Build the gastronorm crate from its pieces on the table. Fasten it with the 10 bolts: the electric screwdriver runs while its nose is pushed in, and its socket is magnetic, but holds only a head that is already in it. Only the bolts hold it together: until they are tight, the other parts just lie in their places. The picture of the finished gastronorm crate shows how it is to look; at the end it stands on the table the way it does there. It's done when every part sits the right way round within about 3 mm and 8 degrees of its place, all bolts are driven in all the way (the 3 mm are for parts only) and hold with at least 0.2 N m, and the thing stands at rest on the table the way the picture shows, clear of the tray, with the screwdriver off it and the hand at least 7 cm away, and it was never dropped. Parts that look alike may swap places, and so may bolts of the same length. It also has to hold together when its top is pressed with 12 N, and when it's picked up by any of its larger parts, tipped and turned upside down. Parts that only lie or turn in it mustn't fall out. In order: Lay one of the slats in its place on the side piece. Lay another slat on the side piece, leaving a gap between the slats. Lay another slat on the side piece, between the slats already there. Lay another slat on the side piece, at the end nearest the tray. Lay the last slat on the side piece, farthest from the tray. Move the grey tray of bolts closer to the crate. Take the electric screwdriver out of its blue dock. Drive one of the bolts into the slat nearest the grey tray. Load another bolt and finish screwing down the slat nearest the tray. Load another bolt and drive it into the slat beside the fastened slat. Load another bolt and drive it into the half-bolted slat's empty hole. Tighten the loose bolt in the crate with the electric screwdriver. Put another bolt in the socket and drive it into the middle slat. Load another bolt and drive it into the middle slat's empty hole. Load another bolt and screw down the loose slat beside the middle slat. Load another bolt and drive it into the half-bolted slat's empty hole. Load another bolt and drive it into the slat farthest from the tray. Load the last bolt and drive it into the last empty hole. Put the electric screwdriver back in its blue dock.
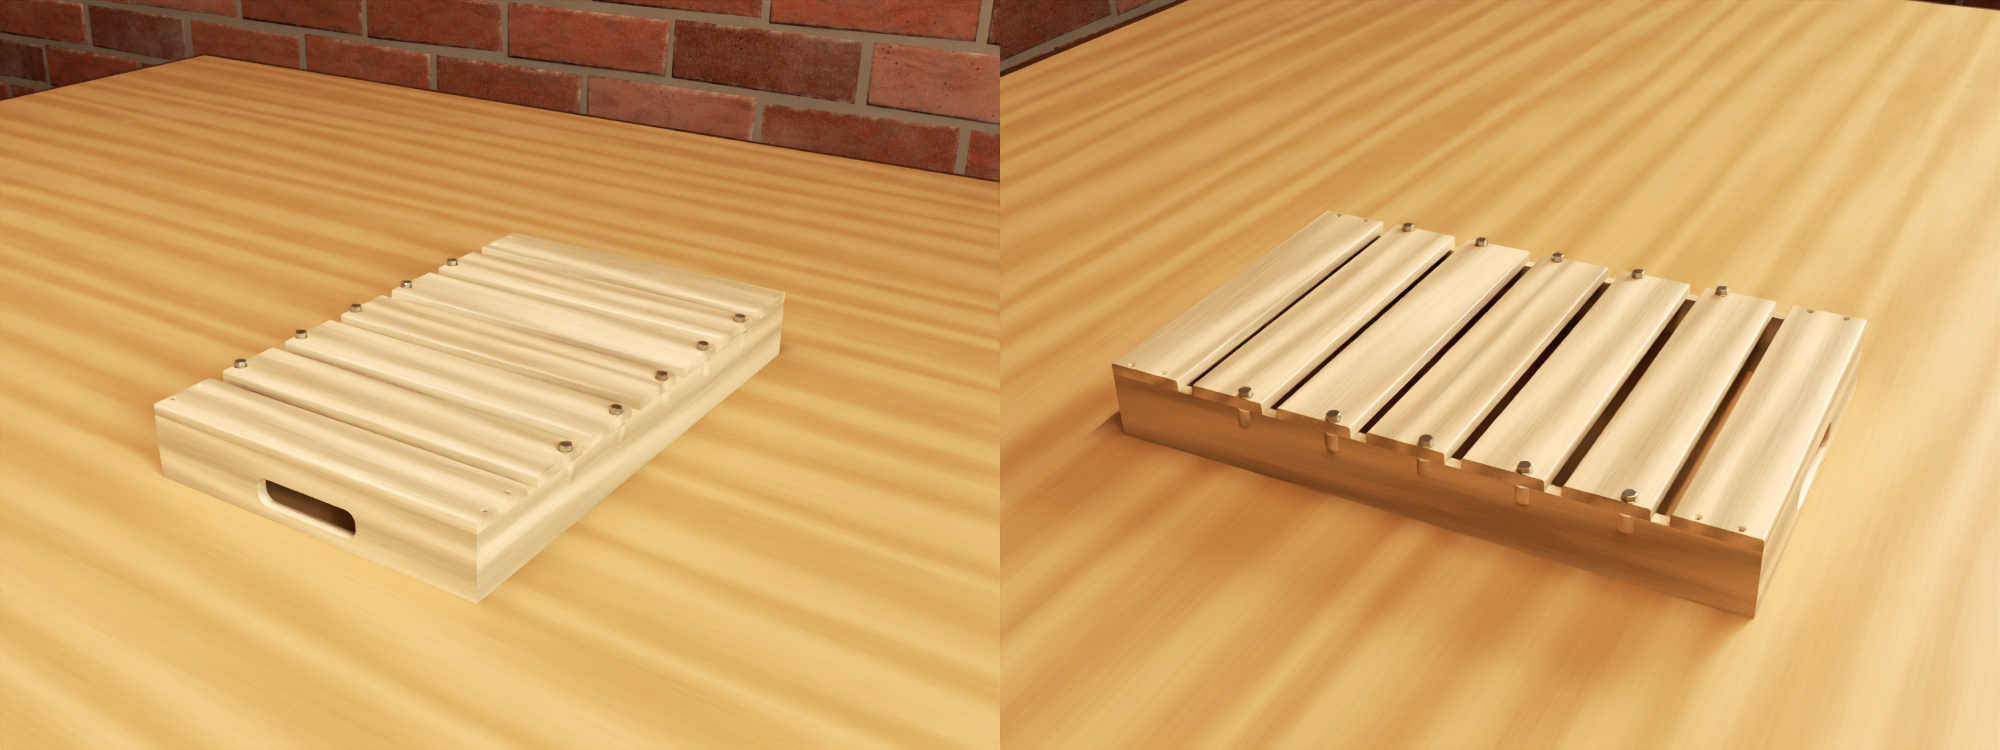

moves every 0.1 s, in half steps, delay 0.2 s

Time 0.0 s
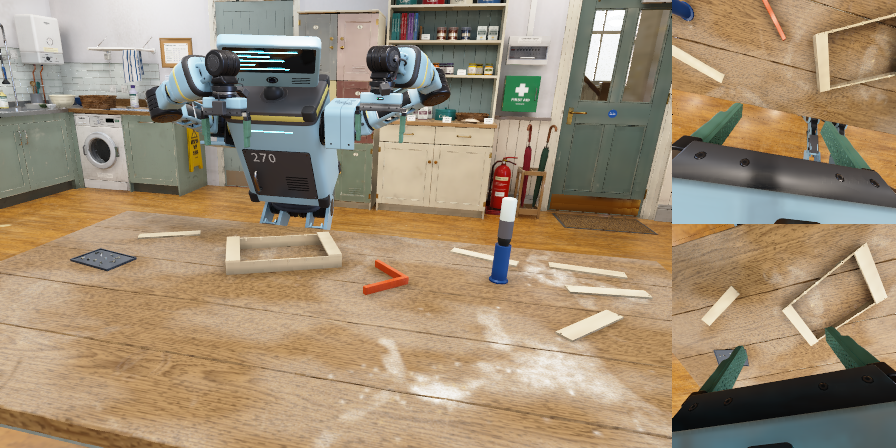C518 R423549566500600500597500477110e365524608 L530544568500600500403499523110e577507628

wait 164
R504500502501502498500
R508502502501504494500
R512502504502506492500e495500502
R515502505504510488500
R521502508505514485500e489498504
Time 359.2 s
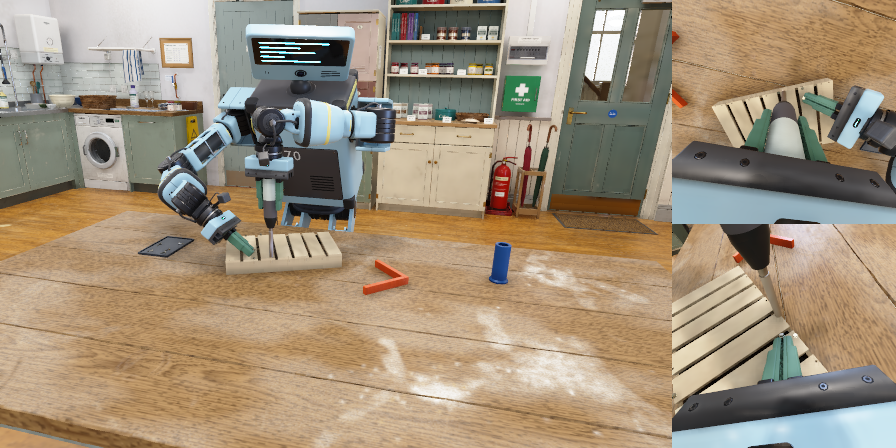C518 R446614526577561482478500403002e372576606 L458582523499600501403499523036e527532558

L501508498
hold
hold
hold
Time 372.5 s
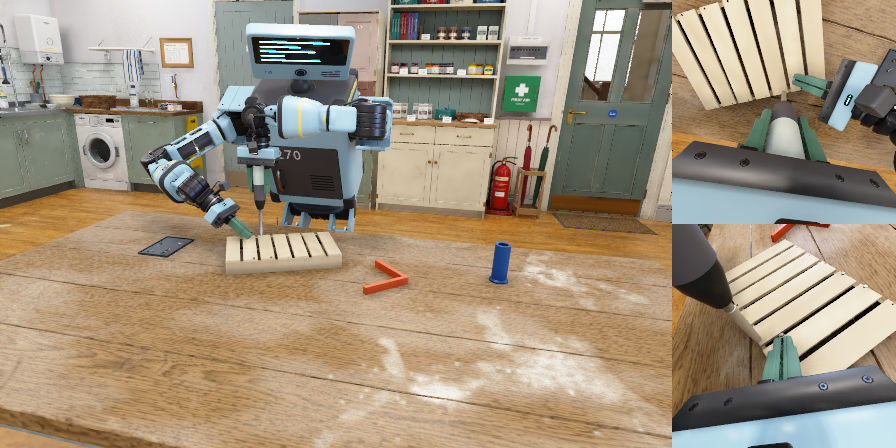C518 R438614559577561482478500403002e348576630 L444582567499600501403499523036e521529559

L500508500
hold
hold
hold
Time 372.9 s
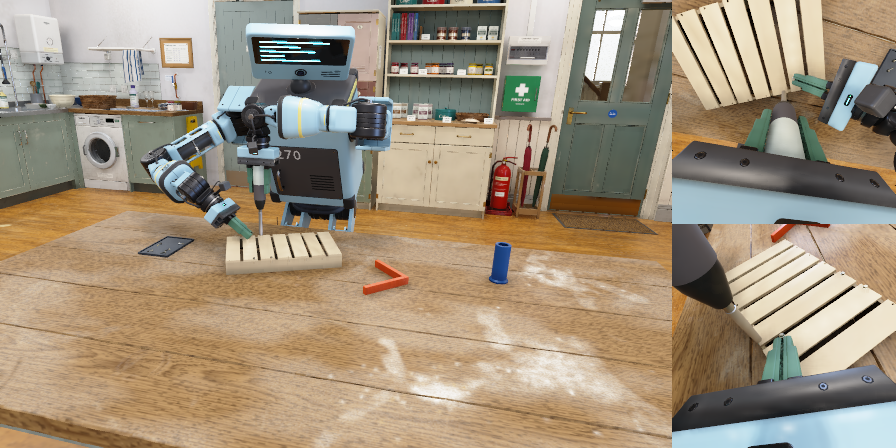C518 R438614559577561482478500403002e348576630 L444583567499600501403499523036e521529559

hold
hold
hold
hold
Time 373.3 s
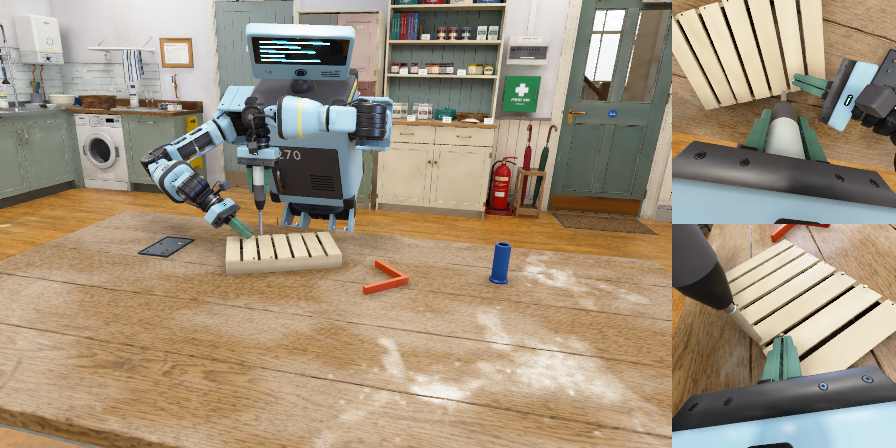C518 R438614559577561482478500403002e348576630 L444583567500600501403499522036e521529559

hold
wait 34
L501500498
L501494498
L501492498
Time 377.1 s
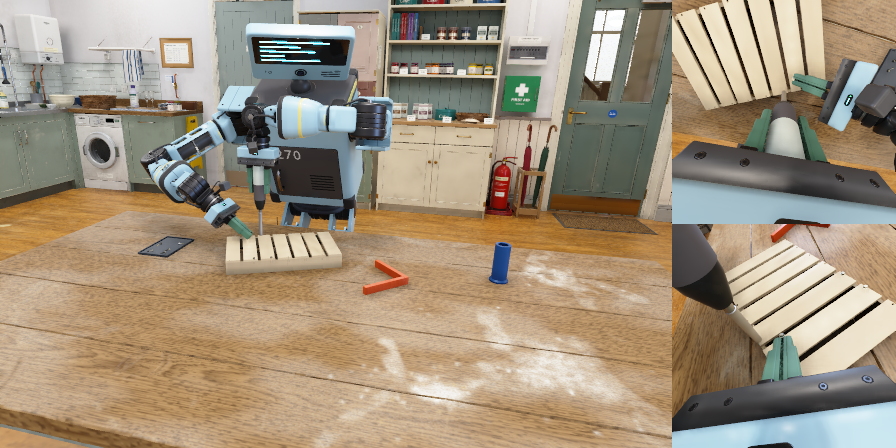C518 R438614560577561482478500403002e348576630 L444583567500600501403499523036e521529559

L500488500
L500482500
L500480500
L500484500
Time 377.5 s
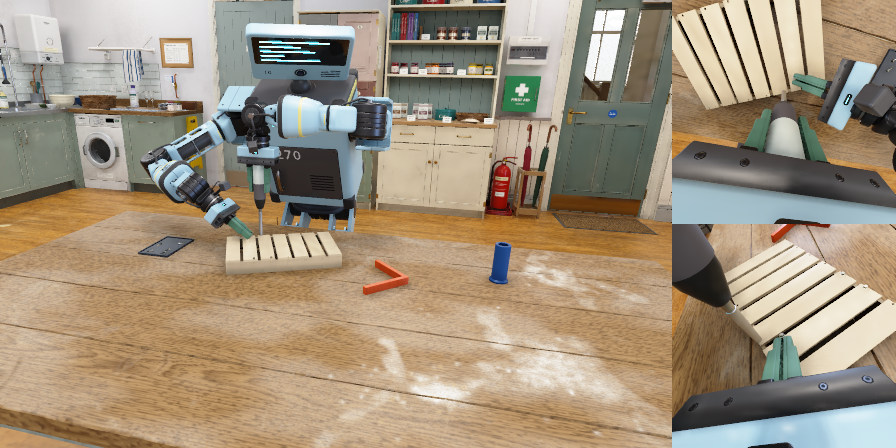C518 R438614559577561482478500403002e348576630 L444582567499600501403499523036e521529559

R499504502 L500484500
R497488501
R487472503
R461472502
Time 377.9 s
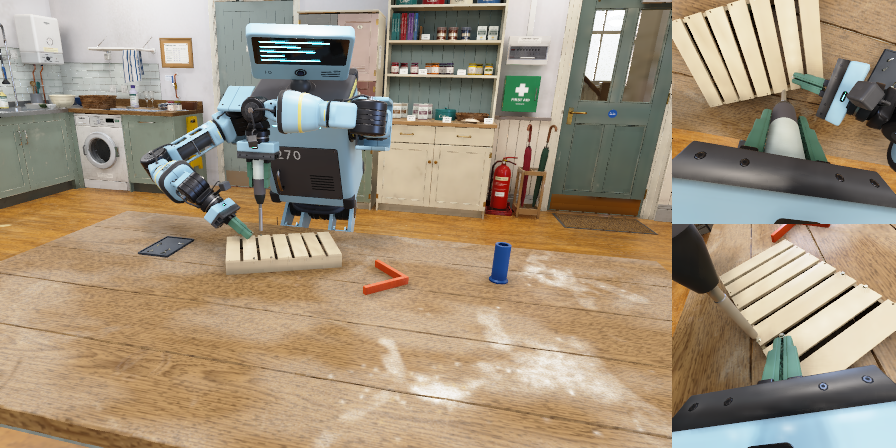C518 R438614560577561482478500403002e348576630 L444578567500600501403499523036e521527559

R431488503 L498496499
R411500504 L495486497501500503500
R405508506 L488476492503500508500
R412510505 L476480481505500521500
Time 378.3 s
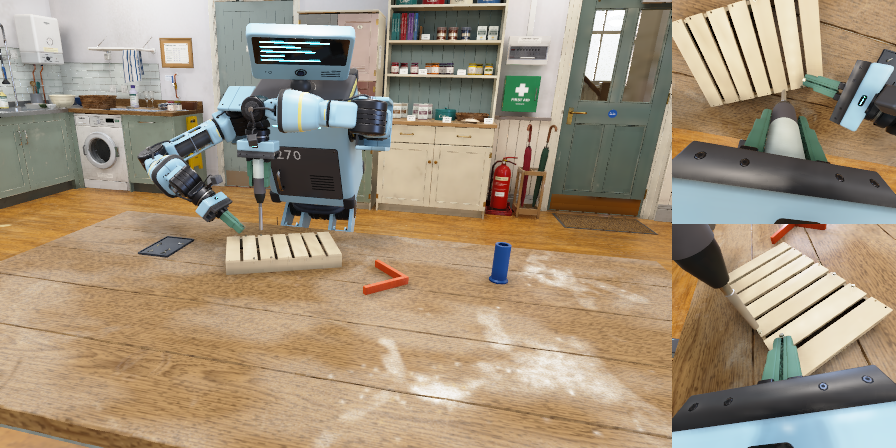C518 R430610560577562483478500403002e344573633 L444578567500600501403499523036e521527559

R426510505 L461490471509500536500
R445508501 L449496463512500547500
R463506502 L445496459512500551500e533548492
R482504500e494494504 L451498464510498546500
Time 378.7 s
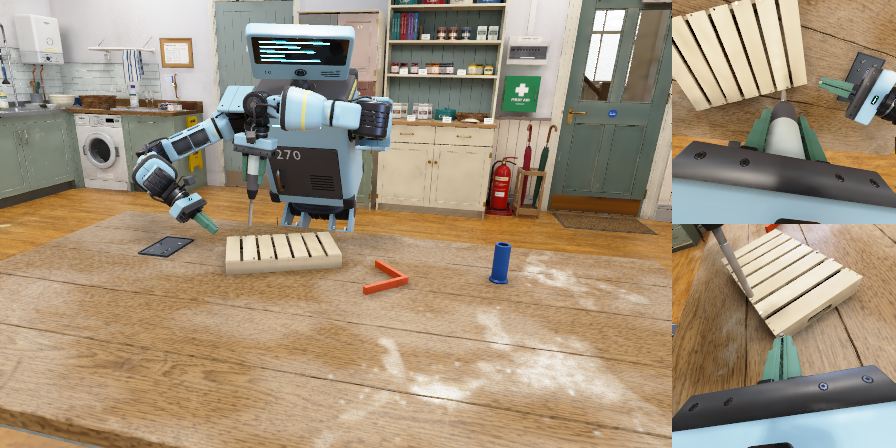C518 R411612561577561483478500402002e339571642 L439574563484599505404483523036e524529558

L462500474506498537500
L471508486503500521500
L481518497
L489510504
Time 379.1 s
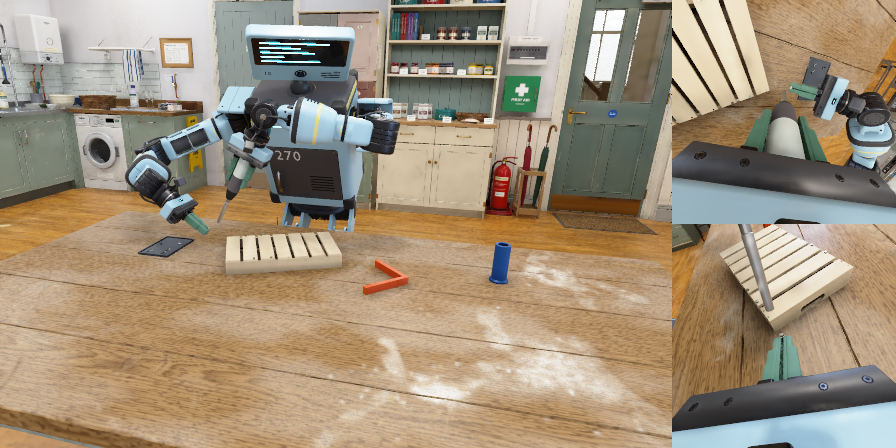C518 R406612561577561483478500403002e338570643 L428574556453588512415452520036e530539557

L496502503
L500498500
hold
hold
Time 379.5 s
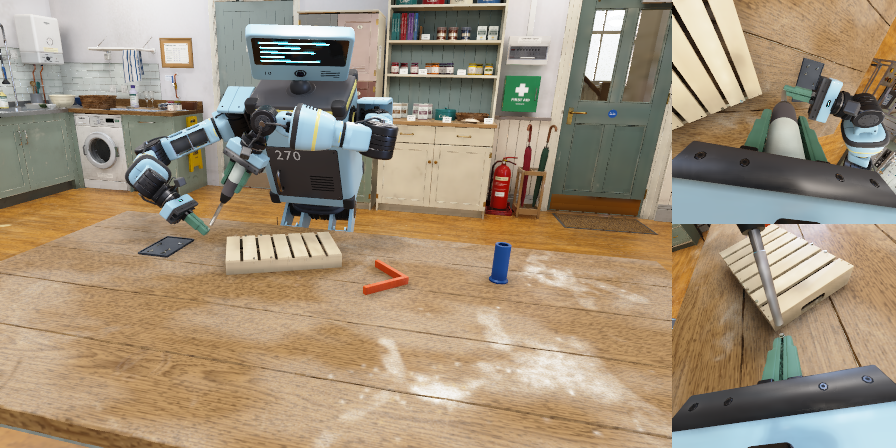C518 R406612561577561483478500402002e338570643 L426577555451586512416449520036e528541557

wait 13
L499502502
L495510502
L494512504
R499498502 L495508502
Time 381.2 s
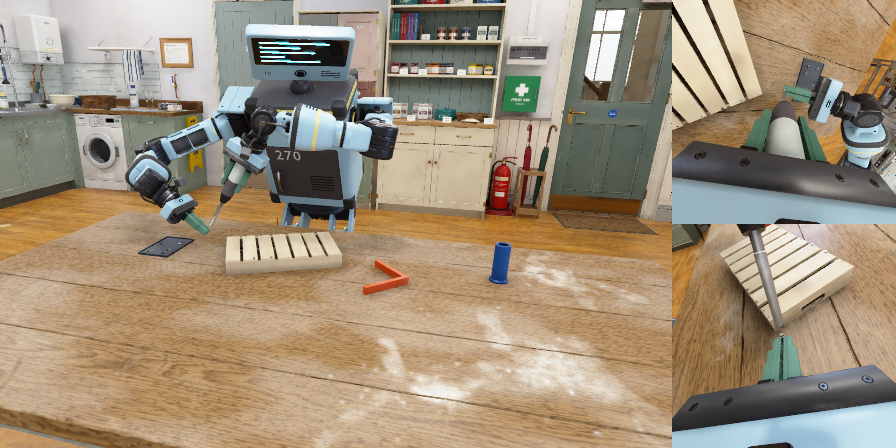C518 R406612561577561483478500402002e338570643 L426577555451586512416449520036e528541557

L496504500
L496504500
L496504503
L498504504
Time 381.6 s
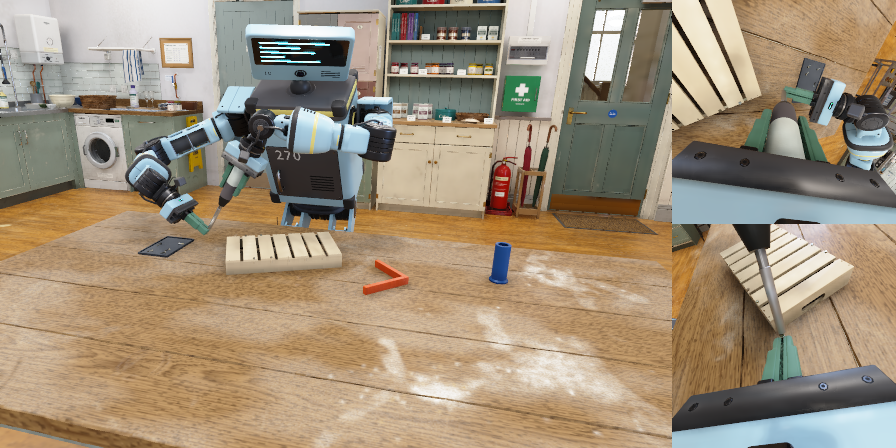C518 R406612561577561483478500402002e338570643 L424579556451586512416449520036e527543557

L498504504
L498504504
L497506505502500501500
L496508504
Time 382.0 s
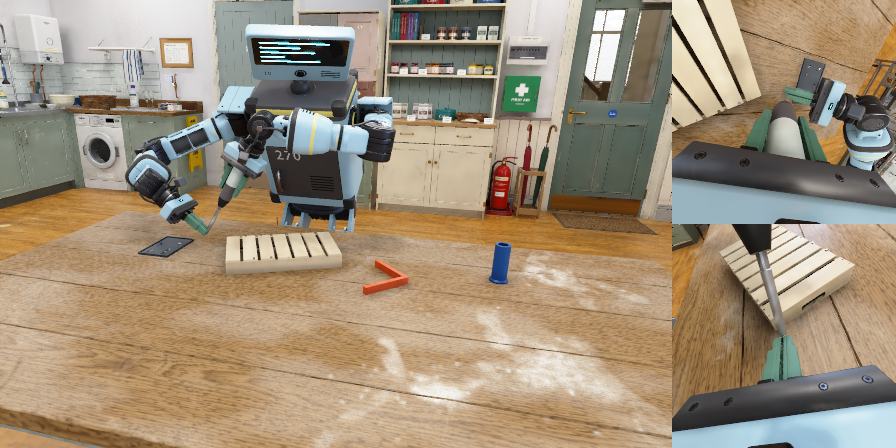C518 R406613561577562483478501402002e338570643 L424580556451586512416449520036e527543557

L496510504
hold
L496510504
L495512502
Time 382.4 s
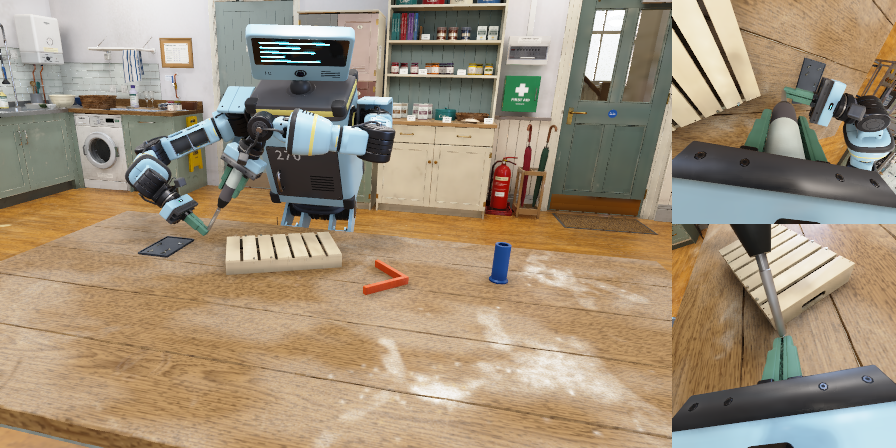C518 R405613562576562483478501402002e338570643 L423581556451586512416449519036e526544558

hold
hold
L499502502
L502500501
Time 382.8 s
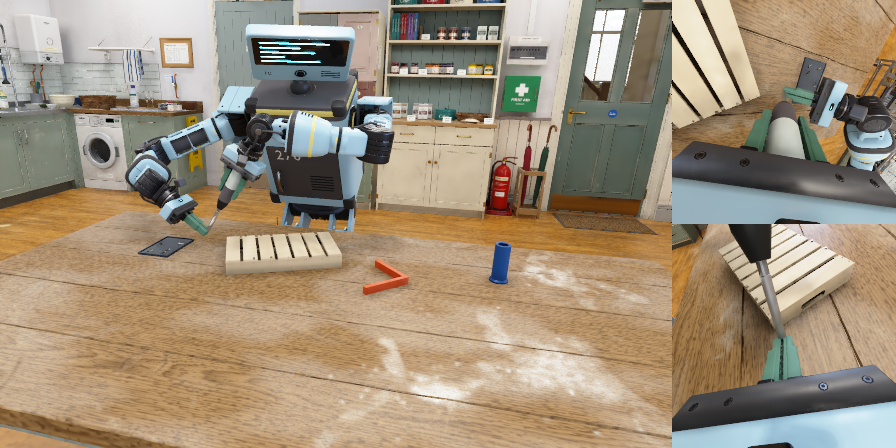C518 R405613561576562483478501403002e338570643 L423582556450586513416449519036e526544558

L502498501
L501496498
L501496498
L503494499
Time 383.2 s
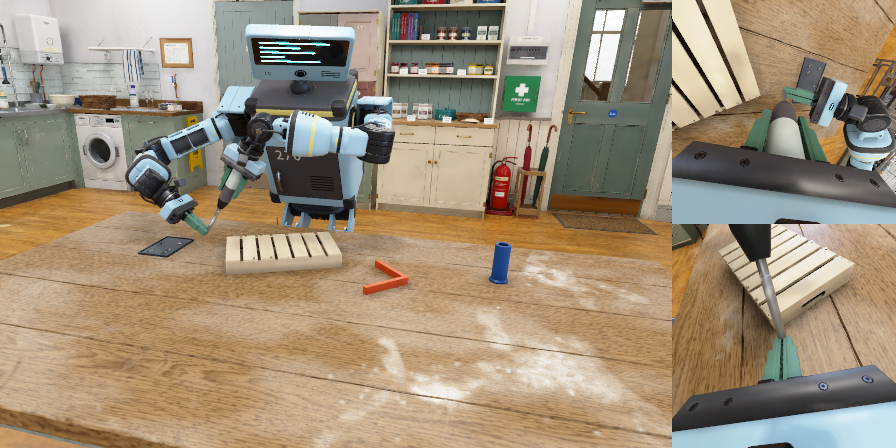C518 R406613562577562483478501403001e338570643 L423581556450586513416449519036e526544558

hold
hold
hold
hold
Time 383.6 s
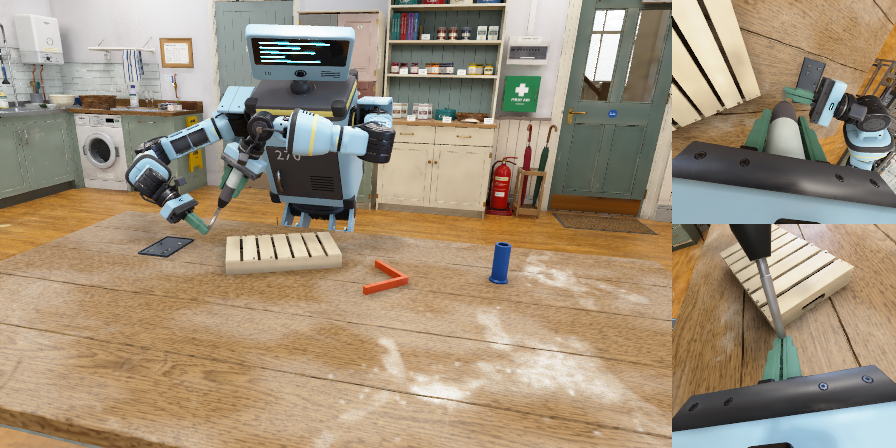C518 R406612561577561483478500402001e338570643 L424580556451586513416449519036e527544558

hold
R500500500
hold
L501496498
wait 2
L502496501
hold
